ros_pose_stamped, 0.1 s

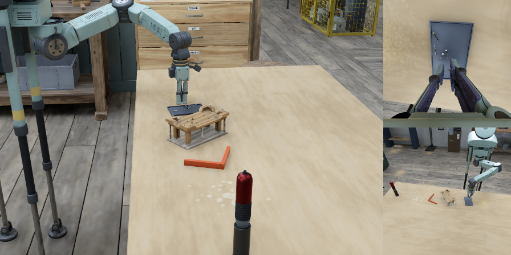R 750 -72 52, 0 0 -100, 23 -97 0, 13. Base. Camera 704 -1945 760, 4 91 -41, 100 -5 0
pose: {position: {x: 0.7496, y: -0.0717, z: 0.0517}, orientation: {x: -0.993, y: -0.118, z: 0.000, w: 0.001}}
gripper: {position: 0.0128}
base: {forward: 0.0000, left: 0.0000, turn_left: 0.000}

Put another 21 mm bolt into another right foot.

pose: {position: {x: 0.7543, y: -0.0697, z: 0.0487}, orientation: {x: -0.993, y: -0.118, z: 0.000, w: 0.001}}
